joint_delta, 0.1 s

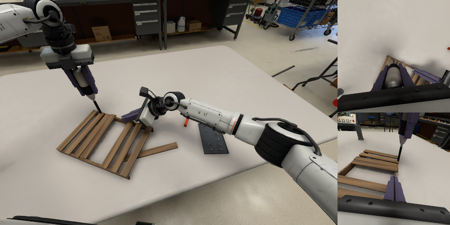R joints 64 1 -82 64 -85 35 -40, 507 239 44, 8 82 -57, 99 -10 0, 2. L joints 101 53 -96 79 -85 93 47, 535 369 162, 2 2 -100, 36 -93 -1, 36. Torso joints 298. Base. Head 6 48. Camera 148 9 505, 66 7 -74, 11 -99 0

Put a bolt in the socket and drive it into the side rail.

R499498496496497501502498 L500514506512504489500465 B500500500
